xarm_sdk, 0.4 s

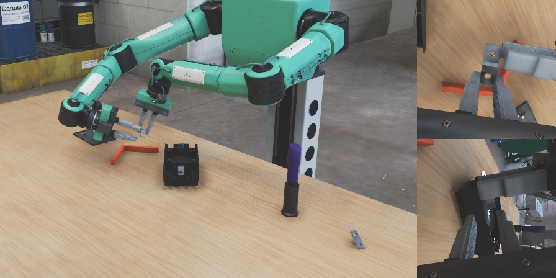R 590 -127 873, -67 66 -34, -24 24 94, 27. L 545 -136 874, 25 -23 -94, 67 -66 34, 17. Camera 1588 1117 1479, -68 -63 -37, -68 73 1
right.set_servo_cartesian([590.3, -126.5, 873.4, 109.9, 0.0, -134.6])
right.set_gripper_position(207)
left.set_servo_cartesian([544.9, -136.0, 873.8, 159.9, -0.5, 45.7])
left.set_gripper_position(131)

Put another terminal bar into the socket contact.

right.set_servo_cartesian([586.2, -215.9, 878.4, 118.8, -2.8, -136.3])
right.set_gripper_position(230)
left.set_servo_cartesian([516.3, -108.4, 883.9, 162.9, -0.3, 45.7])
left.set_gripper_position(0)
